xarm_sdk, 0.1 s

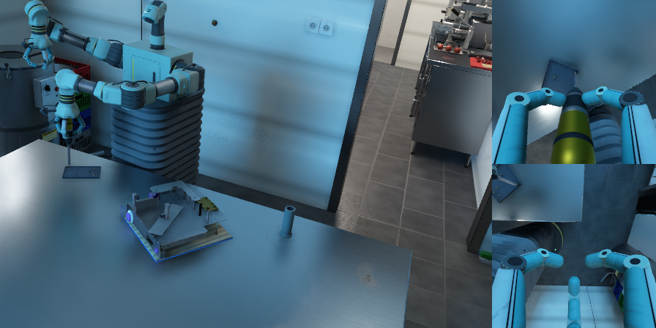R 356 -372 347, 0 1 -100, -34 -94 0, 36, tips 0 -26 133, 23 13 133, -22 13 133. L 488 -85 152, 4 -1 -100, 5 -100 2, 28, tips 0 21 132, 17 -11 132, -22 -10 132. Base. Camera 1734 1353 1025, -80 -39 -46, -49 86 11
right.set_servo_cartesian([355.8, -372.1, 347.1, -179.8, 0.3, -19.9])
right.set_gripper_position(215)
right.move_thumb(0.0, -26.0, 132.6)
right.move_index(22.7, 13.3, 132.7)
right.move_middle(-22.1, 13.0, 132.6)
left.set_servo_cartesian([488.0, -85.2, 152.1, 179.1, -2.2, 2.9])
left.set_gripper_position(168)
left.move_thumb(0.0, 21.4, 131.9)
left.move_index(16.6, -11.4, 132.1)
left.move_middle(-22.4, -10.1, 132.2)
base.move(0.0, 0.0, 0.0)

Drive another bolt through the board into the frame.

right.set_servo_cartesian([355.8, -370.7, 347.7, -179.9, 0.3, -19.9])
right.move_thumb(0.0, -25.9, 132.7)
right.move_index(23.4, 13.7, 132.7)
right.move_middle(-22.3, 13.2, 132.7)
left.set_servo_cartesian([476.7, -43.5, 151.4, 166.1, -5.3, 6.4])
left.set_gripper_position(79)
left.move_thumb(0.0, 5.9, 120.8)
left.move_index(-5.0, 0.4, 114.1)
left.move_middle(0.1, 1.8, 115.1)
